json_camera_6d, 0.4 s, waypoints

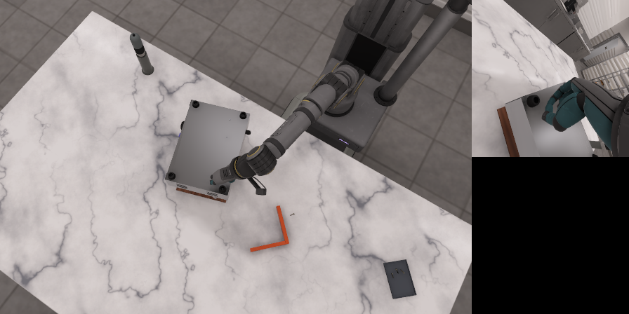R -40 72 1160, -2 17 99, -98 18 -6, 0, tips 15 36 90, 16 45 90, 5 38 54. Base. Camera 2072, 0 -32 -95
{"arm": {"position": [-0.040, 0.072, 1.160], "rotation": [0.187, 0.969, -0.159, -0.982, 0.181, -0.055], "gripper": 0.000, "thumb": [0.015, 0.036, 0.090], "index": [0.016, 0.045, 0.090], "middle": [0.005, 0.038, 0.054]}, "base": [0.000, 0.000, 0.000]}

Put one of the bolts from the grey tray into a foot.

{"arm": {"position": [-0.045, 0.072, 1.167], "rotation": [0.209, 0.966, -0.155, -0.977, 0.201, -0.064], "gripper": 0.000, "thumb": [0.015, 0.038, 0.088], "index": [0.016, 0.043, 0.090], "middle": [0.005, 0.038, 0.054]}, "base": [0.000, 0.000, 0.000]}
